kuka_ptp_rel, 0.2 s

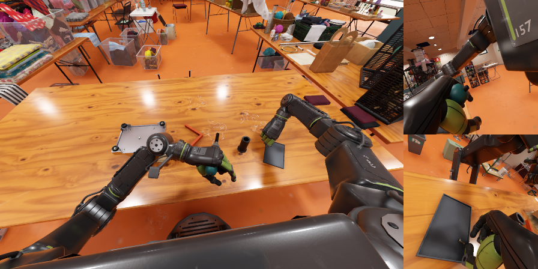R joints 61 44 -67 39 99 -104 -141, 449 -416 21, -1 1 -100, -69 72 1, 5, tips 18 33 106, 18 61 108, 6 43 74, -10 40 66, -21 39 60. L joints 28 17 -46 117 97 -67 -30, 228 -100 208, -47 -52 -71, 6 78 -62, 20, tips 15 -23 124, 15 -71 125, 6 -44 74, -10 -37 71, -22 -33 68. Torso joints 408. Base. Head -8 52. Camera 98 -12 610, 61 -8 -79, -14 -99 0

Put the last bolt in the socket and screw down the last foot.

R: PTP_REL {A1 -1.03, A2 -0.03, A3 -0.61, A4 -0.43, A5 -0.36, A6 1.39, A7 -1.45}
R: GRIP(5.1)
L: GRIP(19.7)
